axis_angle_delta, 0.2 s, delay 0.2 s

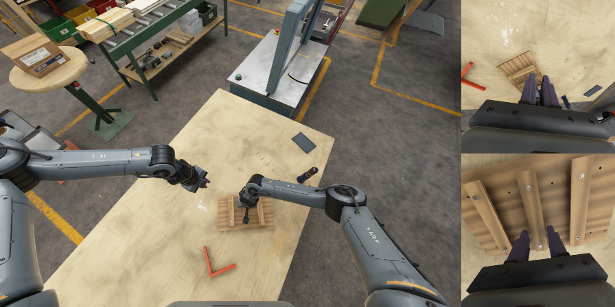R 338 -81 45, 0 0 -100, -4 100 0, 38. L 403 114 254, 8 -27 -96, 84 -50 21, 14. Base. Head 0 64. Camera 222 0 931, 44 0 -90, 0 -100 0

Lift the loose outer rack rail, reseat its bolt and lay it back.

right position: -0.3 -1.8 3.0; rotation: -0.26 0.96 -0.08 0.1; gripper: 4.2
base: 0.0 0.0 0.0
head: 0.1 0.0
